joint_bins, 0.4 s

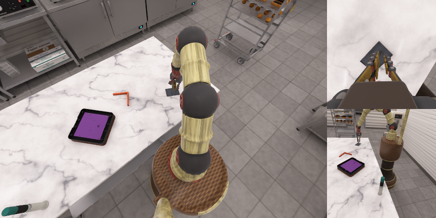R joints 37 36 35 79 -5 27 40, 524 -379 55, 2 -7 -100, -95 -32 0, 15. Torso joints 281. Base. Camera 30 146 995, 38 -30 -88, -62 -78 0

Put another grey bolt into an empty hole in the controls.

139 152 115 105 165 169 55 29 128 128 128 128
